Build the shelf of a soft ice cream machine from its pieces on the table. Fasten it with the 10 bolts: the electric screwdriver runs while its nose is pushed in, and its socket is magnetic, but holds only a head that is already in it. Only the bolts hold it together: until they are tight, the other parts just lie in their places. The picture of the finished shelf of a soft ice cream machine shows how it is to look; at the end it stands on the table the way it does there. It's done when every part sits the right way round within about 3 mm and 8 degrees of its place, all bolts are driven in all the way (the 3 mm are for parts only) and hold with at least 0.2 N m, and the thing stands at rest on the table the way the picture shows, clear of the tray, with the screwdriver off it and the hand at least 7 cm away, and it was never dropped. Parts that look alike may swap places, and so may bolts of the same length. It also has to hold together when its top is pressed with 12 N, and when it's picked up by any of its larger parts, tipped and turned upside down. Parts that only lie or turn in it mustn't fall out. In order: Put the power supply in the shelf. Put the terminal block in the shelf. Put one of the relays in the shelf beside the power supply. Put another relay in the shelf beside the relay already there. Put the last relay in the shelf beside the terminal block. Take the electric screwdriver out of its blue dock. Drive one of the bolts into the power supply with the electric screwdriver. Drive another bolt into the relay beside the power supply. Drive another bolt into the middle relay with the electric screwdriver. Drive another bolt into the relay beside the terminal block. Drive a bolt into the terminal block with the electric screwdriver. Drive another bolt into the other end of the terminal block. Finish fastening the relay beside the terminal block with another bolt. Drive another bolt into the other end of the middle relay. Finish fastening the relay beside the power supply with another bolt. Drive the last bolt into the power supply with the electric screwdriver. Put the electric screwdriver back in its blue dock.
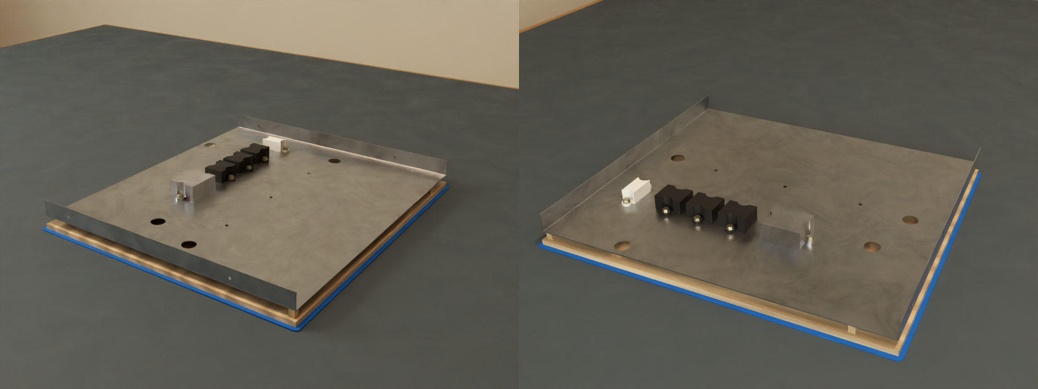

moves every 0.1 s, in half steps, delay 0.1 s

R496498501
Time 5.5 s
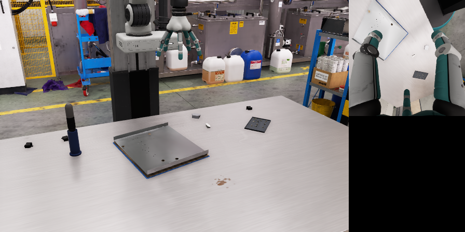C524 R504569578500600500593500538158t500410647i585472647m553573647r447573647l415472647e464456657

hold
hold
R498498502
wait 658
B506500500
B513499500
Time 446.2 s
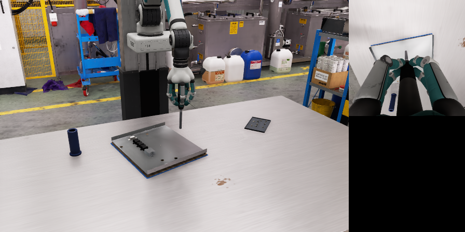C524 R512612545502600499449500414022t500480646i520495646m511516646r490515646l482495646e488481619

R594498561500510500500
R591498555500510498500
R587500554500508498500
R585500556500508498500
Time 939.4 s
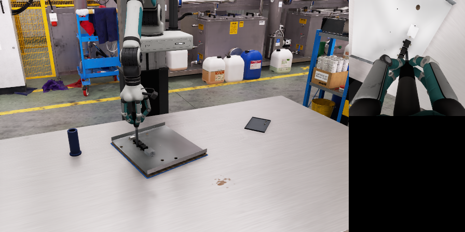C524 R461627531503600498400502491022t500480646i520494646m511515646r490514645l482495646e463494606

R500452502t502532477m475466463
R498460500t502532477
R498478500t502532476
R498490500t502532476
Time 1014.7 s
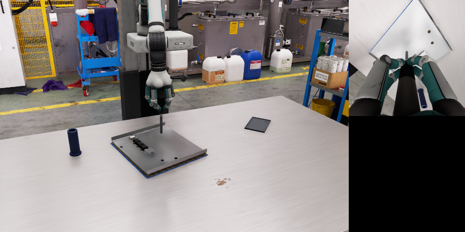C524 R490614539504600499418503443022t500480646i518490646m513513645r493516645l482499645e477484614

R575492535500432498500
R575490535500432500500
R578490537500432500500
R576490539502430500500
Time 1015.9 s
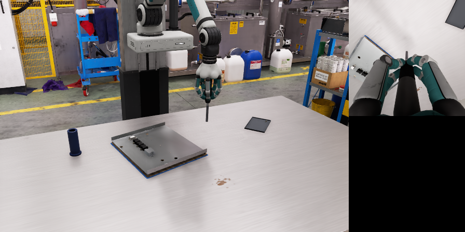C524 R540613562501600504554503416022t500480646i518490646m513513645r493516645l482499645e501482625

R576498537500432498500
R576498537500432500500
R576498539500432500500
R578498541500432498500
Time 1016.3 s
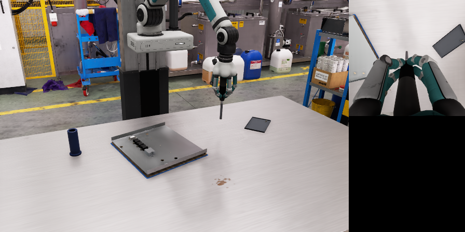C524 R557613570499600504588503453022t500480646i518490646m513513645r493516645l482499645e510484628

R578500541500430498500
R578500539500430500500
R578500537500432500500
R576500539500432500500
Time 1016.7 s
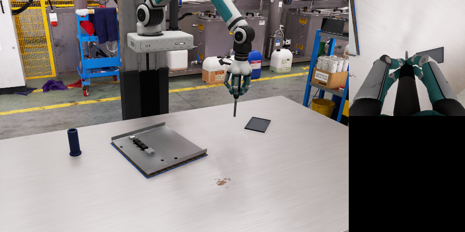C524 R572614577497600503600503497022t500480646i518490646m513513645r493516645l482499645e516487631

R574500542500432500500r520465466
R574504542500432498500
R574504540502432498500
R576500539502432498500
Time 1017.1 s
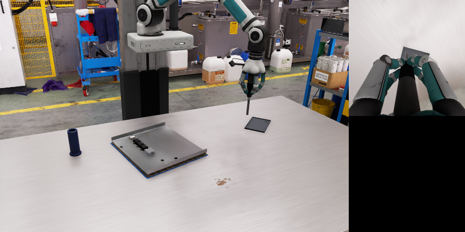C524 R591615586496600501586503551022t500480646i518490646m513513645r493516645l482499645e527494636

R576500539500432498500
R572506540498432500500
R570514538500434500500
R568520539500436498500
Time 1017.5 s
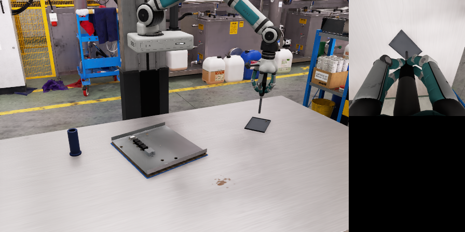C524 R608618594495600499550503587022t500480646i518490646m513513645r493516645l482499645e535502640

R557518533500446498500
R537514526500464498500
R519508513500480498500
hold
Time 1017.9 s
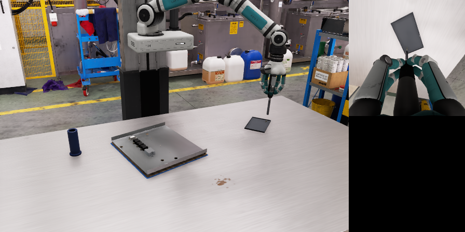C524 R617621599496600498524503597022t500480646i518490646m513513645r493516645l482499645e540508643

hold
hold
R498496502500500500500
R498496502
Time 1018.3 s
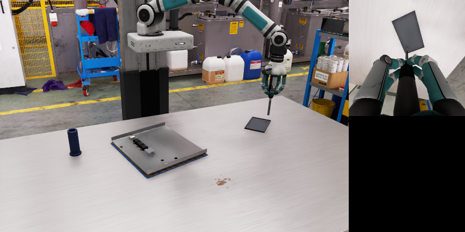C524 R618622599497600498522503597022t500480646i518490646m513513645r493516645l482499645e540509643

hold
hold
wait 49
R494502501
R492514501
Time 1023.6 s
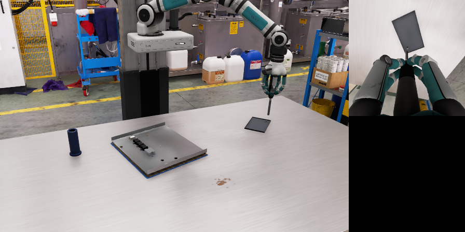C524 R618622600497600498522503598022t500480646i518490646m513513645r493516645l482499645e540509643

R492524499
R492530499
R492526499
R496516501
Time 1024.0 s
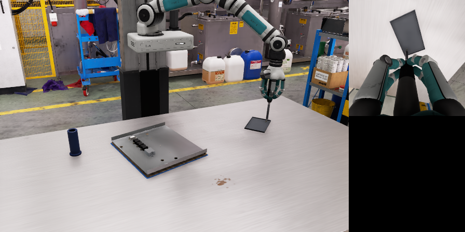C524 R616629599496600498522503598022t500480646i518490646m513513645r493516645l482499645e541512642

R498504500500498500500
R496500501l543506461
R490498490500488500500t500532477
R483498473498474500500
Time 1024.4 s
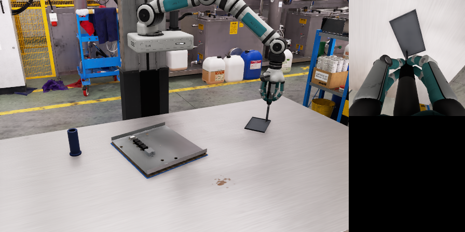C524 R616630599496600498520503598022t500480646i518490646m513513645r493516645l482499645e541513642

R479498461498464500500m473469465
R476498456500460500500
R476498454500458500500
R476498456500456500500r519464466
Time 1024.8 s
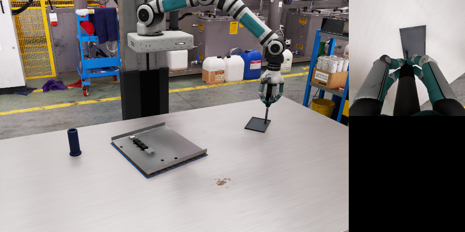C524 R612630589497600497489503599022t500480646i518490646m513513645r493516645l482499645e539514637

R478498455500452500500
R478498453500448500500
R479498453498450500500
R484500458498458500500
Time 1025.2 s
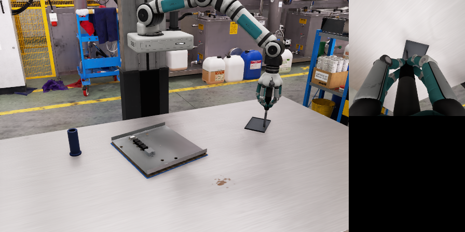C524 R608630579498600496454503589022t500480646i518490646m513513645r493516645l482499645e536515633

R490500467500474500500
R494500477500490498500
R495500485
R497498492498500500500
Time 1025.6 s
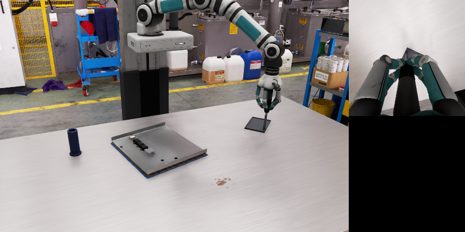C524 R606630574499600496444503583022t500480646i518490646m513513645r493517645l482499645e535517630

R500494498
R501486504496500501500
R509480517489496506500
R518480535478492516500
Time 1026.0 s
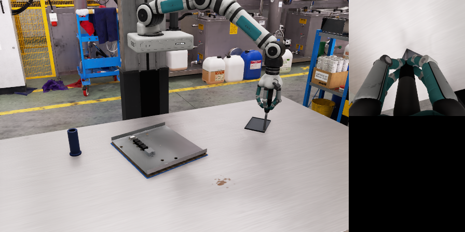C524 R607628574497600493443504582022t500480646i518490646m513513645r493516645l482499645e536517631

R525490548470488524500
R528500554466488526500
R524508555464488525500
R518510556461486523500
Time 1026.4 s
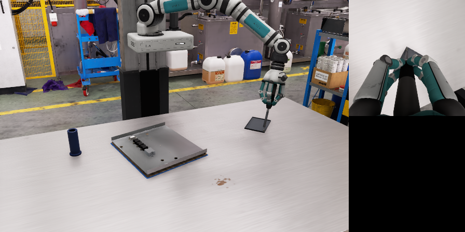C524 R612629584481593470435511575022t500480646i518490646m513513645r493516645l482499645e544520643

R512512555461486521500
R512516555461486519500
R509522551460484517500
R505526550460482517500
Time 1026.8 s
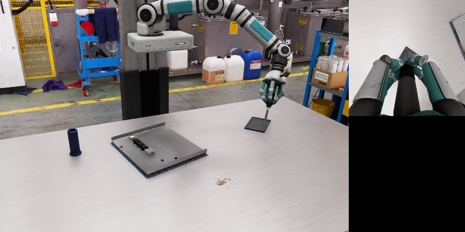C524 R615632593473579446426519564022t500480646i517490646m513513645r493516645l482499645e549525652

R497528549460482515500
R490530548460480513500
R484534548459478511500
R480540546461476509500
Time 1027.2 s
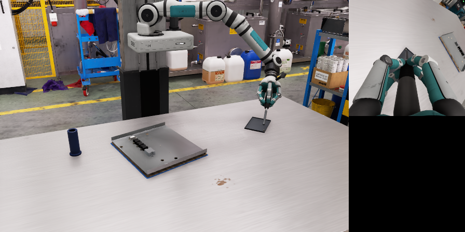C524 R614639603476553419414527543021t500480646i517490646m513513645r493516645l482499645e554536667

R480538538467478506500
R483530527474482505500
R487518517484488503500
hold
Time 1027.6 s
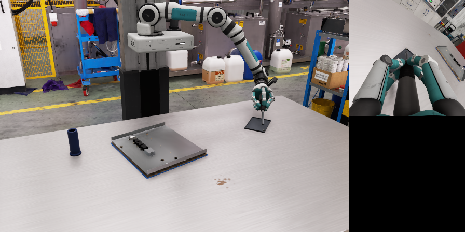C524 R611645609486536408408531526021t500480646i517490646m513513645r493516645l482499645e555544673

hold
hold
hold
Rm472469465
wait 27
Rl543505461
hold
hold
hold
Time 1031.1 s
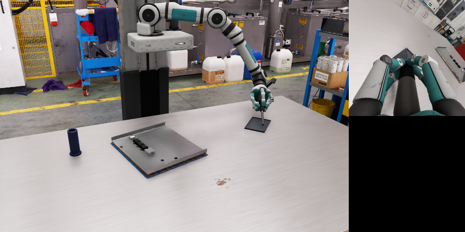C524 R611646609486535407408531525021t500480646i517490646m513513645r493516645l482499645e555544673

hold
Ri459518460
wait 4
R498498498
R499502492499502494500
R498504486498504488500
R498508480497508482500
R498510478497508480500
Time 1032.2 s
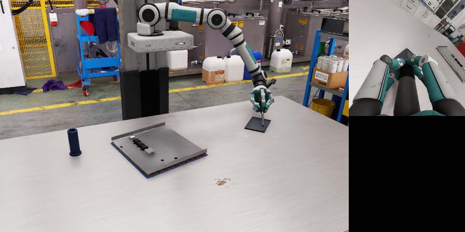C524 R611647608486535407410534526021t500480646i517490646m513513645r493516645l482499645e555545672

R497510484498506486500
R499508492
R500506498500500498500
R498506502
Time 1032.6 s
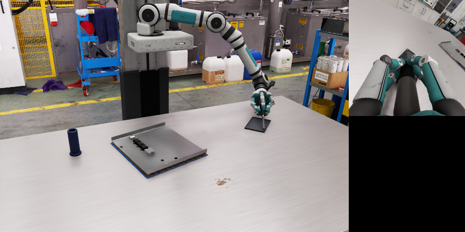C524 R611649604485535407415543530021t500480646i517490646m513513645r493516645l482499645e555549670

Ri459519460
hold
R496500501m471470465
hold
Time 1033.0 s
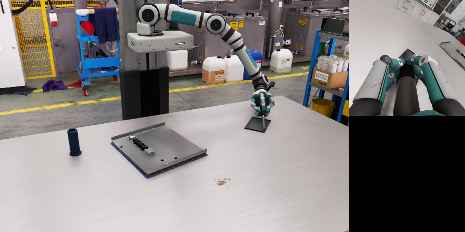C524 R612650604485533407415544529021t500480646i518489646m514512645r494516645l482499645e554551671

Rr518464466
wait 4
Ri459520460
hold
hold
hold
R498498498
R499496494
R498496490t501531477l543504461
R498496490
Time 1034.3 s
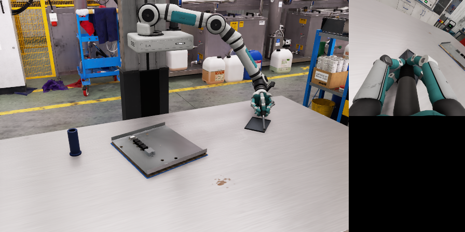C524 R612650603485534407415544529021t500480646i518489646m514512645r494516645l482499645e554551670

R500496490
R498496490t501531478
R498498490502496502500t501531478
R499498492504492509500t501531478
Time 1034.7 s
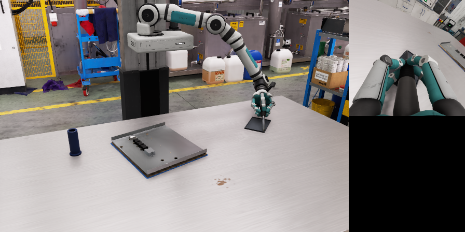C524 R611650602484534407415543530021t500480646i518490646m514512645r493516645l482499645e554551669

R499498496506486525500t501531478
R500498498508482535500t501531478
R500496498507484529500t501531478
R500496498507490515500t501531478
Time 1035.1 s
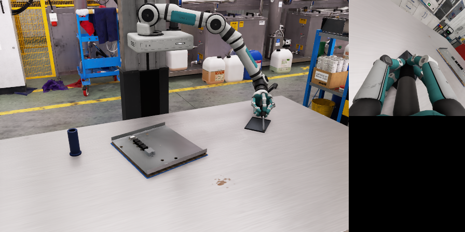C524 R611650601485534407406524524021t500480646i518490646m514513645r493516645l482499645e554550669

R500496500503500491500t501531478r518463466
R500494502498506476500t501531478
R501492508498504480500t501531478
R500488514500500490500t501531478
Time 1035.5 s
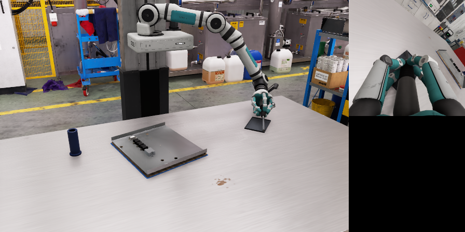C524 R611649601485535407408530526021t500480646i518490646m513513645r493516645l482499645e554549669

R502484522t501531478
R503482526t501531478m471470465
R503484526t501531478
R500488522t501531478
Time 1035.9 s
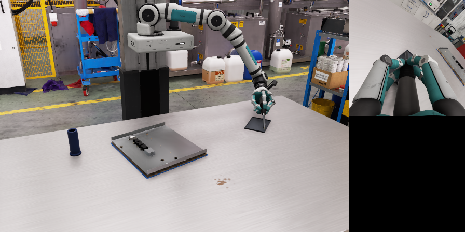C524 R612647605487535407409532525021t500480646i517490646m513513645r493516645l482499645e555546671

Rt501531478m472470465
Rt501531478r519464465
Rt501531478
R498496500t501531478l543505461
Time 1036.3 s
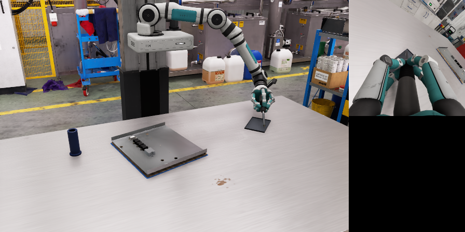C524 R612646608487536407409532525021t500480646i517490646m513513645r493516645l482498645e555545672

Rt501531478
Rt501531478
Rt501531478
Rt501531478
Rt501531478
Rt501531478
Rt501531478
Rt501531478
Rt501531478i459519460
Rt501531478
Rt501531478
Rt501531478
Rt501531478
Rt501531478
Rt501531478
Rt501531478
Rt501531478
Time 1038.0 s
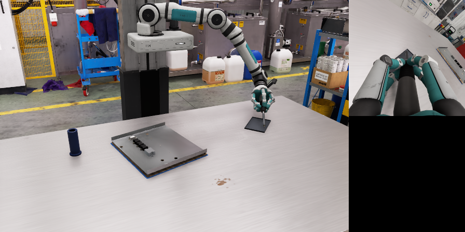C524 R612646608487536407409532525021t500480646i517490646m513513645r493516645l482499645e555545672

Rt501531478
Rt501531478
Rt501531478
Rt501531478
Rt501531478m472469465
Rt501531478l543506461
Rt501531478i459518460
Rt501531478
R493488497500502500500t501531478
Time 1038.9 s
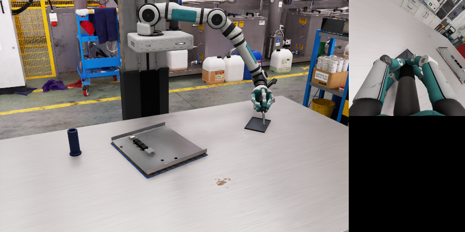C524 R612646608487536407409532525021t500480646i517490646m513513645r493516645l482499645e555545672

R488478490502506502500
R477462474509510503500
R460450456515518503500
R447444444521524502500
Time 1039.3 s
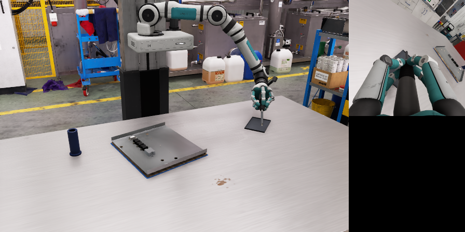C524 R609641604481539410410529531021t500480646i517490646m513513645r493516645l482499645e555540670

R439450440523528502500
R436454436522528500500
R435456430524530498500
R432458427524530496500
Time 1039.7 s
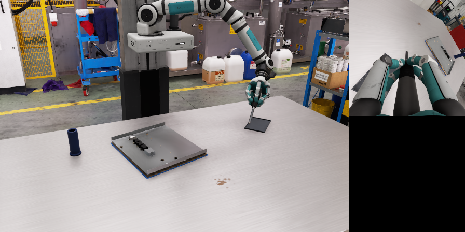C524 R594630589462555425420521556021t500480646i517490646m513513645r493516645l482499645e550522656

R426462428521530494500
R425466430521528490500
R426470428520528488500
R424472428518528489500
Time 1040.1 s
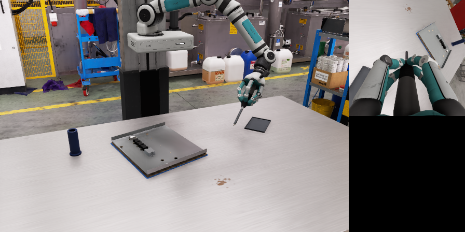C524 R578624573452568444435515574021t500480646i517490646m513513645r493516645l482499645e541512643

R421470431518528489500
R419470433516528487500
R419472431514526485500
R417476433513526483500
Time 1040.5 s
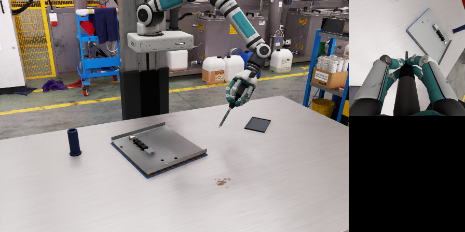C524 R563620561450577461450511586021t500480646i517490646m513513645r493516645l482499645e533506634

R417478433513526483500
R415480434511526484500
R414486436509524482500
R414486438509524480500
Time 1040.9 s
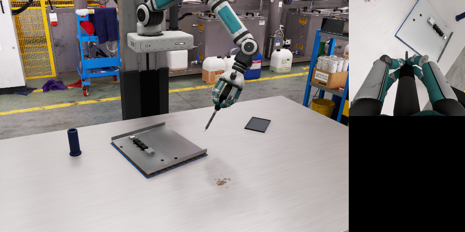C524 R546617547454586478469508595021t500480646i517490646m513513645r493516645l482499645e521502623

R414486440507524481500
R411486443505524481500
R406490450505524481500
R404492452505524481500
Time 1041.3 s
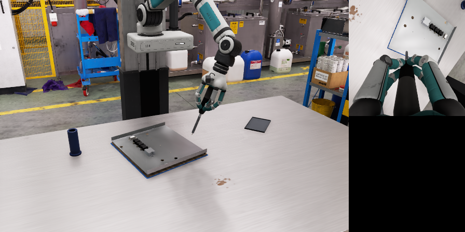C524 R525615533466594491490506599021t500480646i517490646m513513645r493516645l482499645e505499613

R404494450503522481500
R400496451501522482500
R395500458500522480500
R396504464498522480500
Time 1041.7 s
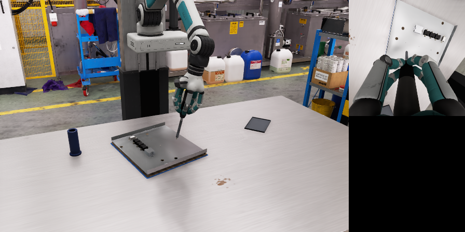C524 R504615523479598498508504600021t500480646i517490646m513513645r493516645l482499645e491499607

R400506463497522482500
R406514464497520482500
R411520469497520482500l543505461
R429522478498516486500
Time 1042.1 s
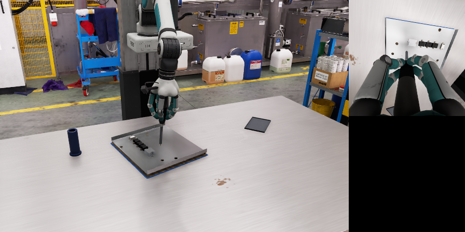C524 R487618516491600498522504598021t500480646i517490646m513513645r493516645l482499645e481501604

R454520484499510492500
R480512491
R494504499
Rl543505460
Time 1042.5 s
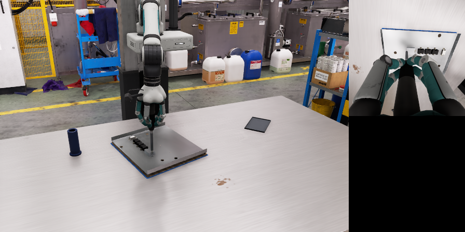C524 R478622513496600498528503596021t500480646i517490646m513513645r493516645l482499645e474505601

hold
hold
hold
Rm473469465
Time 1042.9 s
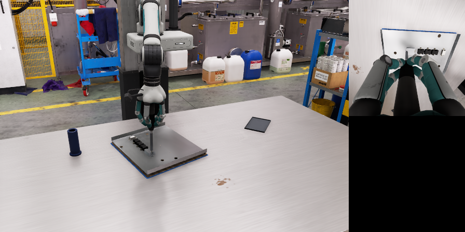C524 R478622513496600498528503596021t500480646i517490646m513513645r493516645l482499645e474505601

hold
hold
Rm472470465
hold
hold
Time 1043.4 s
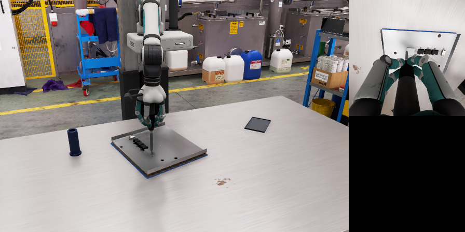C524 R478622513496600498528503596021t500480646i517490646m513512645r493516645l482499645e474505601

hold
hold
hold
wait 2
R500498500500500498500
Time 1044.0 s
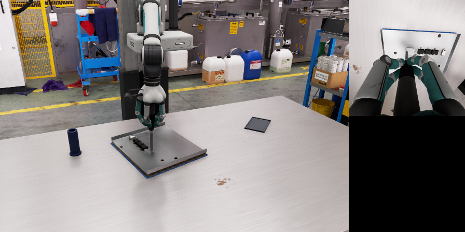C524 R478622513496600498528503596021t500480646i517490646m513512645r493516645l482499645e474505601

R500500500
R498506498
R500510500
R500510500
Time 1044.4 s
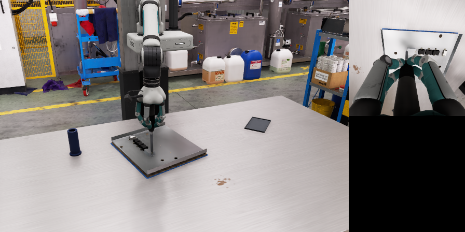C524 R478623512496600498528503596021t500480646i517490646m513512645r493516645l482499645e473506600

R500504500
R498504502i459519460
R498500502
R498500502
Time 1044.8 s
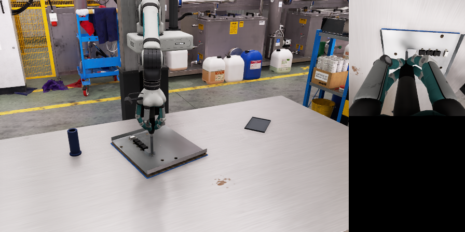C524 R478625512496600498528503596021t500480646i517490646m513512645r493516645l482499645e473508600

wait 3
Rr519464464
hold
hold
R501502504
R501506504
R501506504
R500506502
